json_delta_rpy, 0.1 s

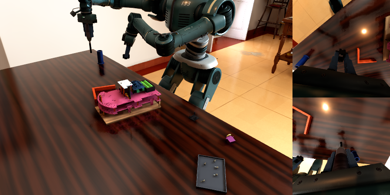R 446 -403 253, 0 0 -100, 34 -94 0, 31. L 326 -181 166, 18 -18 -97, 70 71 0, 18. Base. Camera 1028 893 634, -53 -67 -51, -79 62 0

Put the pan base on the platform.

{"right": {"grip": 0.00}, "left": {"grip": 0.00}, "base": {"forward": -0.4, "left": 16.8, "turn_left": 0.0}}
